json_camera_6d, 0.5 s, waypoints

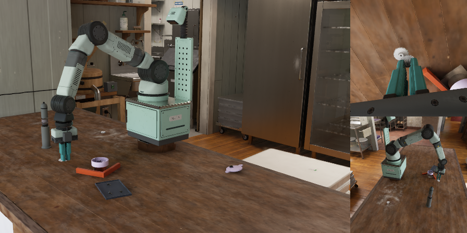R -451 168 1619, -2 97 22, 83 -11 55, 10. Camera 597, 1 -97 -23
{"arm": {"position": [-0.451, 0.168, 1.619], "rotation": [-0.557, -0.195, 0.807, 0.830, -0.111, 0.546], "gripper": 0.010}}

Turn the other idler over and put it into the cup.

{"arm": {"position": [-0.363, 0.125, 1.585], "rotation": [-0.444, -0.202, 0.873, 0.896, -0.094, 0.434], "gripper": 0.000}}
